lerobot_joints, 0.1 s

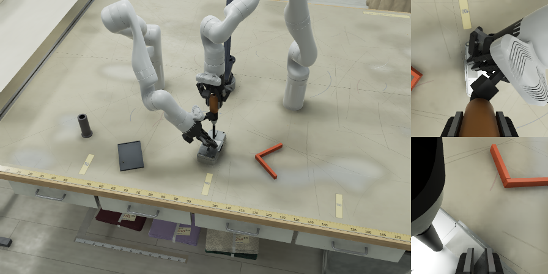R joints 5 49 -25 102 -40 33 -43, 441 26 71, -17 62 -77, 85 49 21, 12. L joints 42 22 -1 90 1 67 -35, 392 25 249, 2 0 -100, -15 -99 -1, 36. Camera 1592 259 1328, -68 -15 -72, -21 98 -1
{"right_j1.pos": 4.5, "right_j2.pos": 49.5, "right_j3.pos": -25.3, "right_j4.pos": 102.3, "right_j5.pos": -39.6, "right_j6.pos": 33.4, "right_j7.pos": -42.6, "right_grip.pos": 14, "left_j1.pos": 41.8, "left_j2.pos": 22.0, "left_j3.pos": -1.5, "left_j4.pos": 90.2, "left_j5.pos": 1.3, "left_j6.pos": 67.2, "left_j7.pos": -34.9, "left_grip.pos": 42}

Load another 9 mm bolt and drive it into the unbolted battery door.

{"right_j1.pos": 4.5, "right_j2.pos": 50.7, "right_j3.pos": -25.4, "right_j4.pos": 102.6, "right_j5.pos": -39.8, "right_j6.pos": 31.8, "right_j7.pos": -41.7, "right_grip.pos": 14, "left_j1.pos": 41.8, "left_j2.pos": 22.1, "left_j3.pos": -1.5, "left_j4.pos": 90.5, "left_j5.pos": 1.3, "left_j6.pos": 66.8, "left_j7.pos": -34.9, "left_grip.pos": 1}
